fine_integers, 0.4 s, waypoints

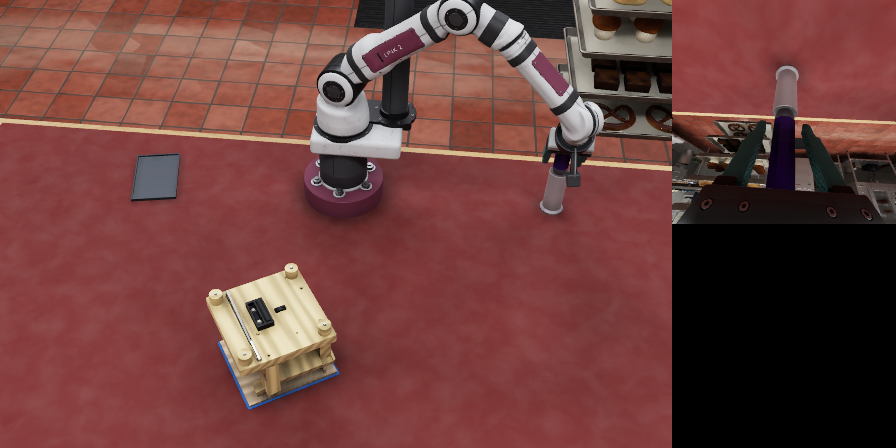R 0 442 131, -57 4 -82, -7 -100 0, 52. Camera 1340 169 1224, -71 -10 -70, -13 99 -1
11,44171,13141,-29785,1068,9254,5200

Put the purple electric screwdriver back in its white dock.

1968,44049,15926,-29782,1070,9250,5199
